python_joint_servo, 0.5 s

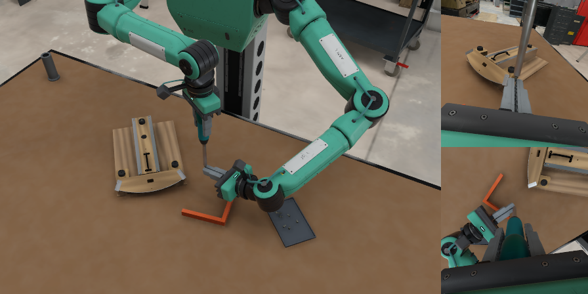R joints 98 -13 -87 62 -83 94 -74, 562 220 286, -1 1 -100, -50 -86 0, 34. L joints 53 56 -72 83 -29 70 -102, 562 233 116, -16 -96 -24, -99 17 -1, 2. Torso joints 614. Base. Camera 1224 630 1034, -60 -33 -73, -47 88 0
right.servo_j([1.707, -0.235, -1.522, 1.089, -1.457, 1.638, -1.284])
right.gripper.move(0.034)
left.servo_j([0.920, 0.977, -1.249, 1.454, -0.499, 1.229, -1.779])
left.gripper.move(0.002)
torso.move(0.614)
base.move(0.000, 0.000, 0.000)

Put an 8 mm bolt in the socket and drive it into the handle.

right.servo_j([1.702, -0.234, -1.526, 1.091, -1.460, 1.633, -1.283])
right.gripper.move(0.001)
left.gripper.move(0.003)
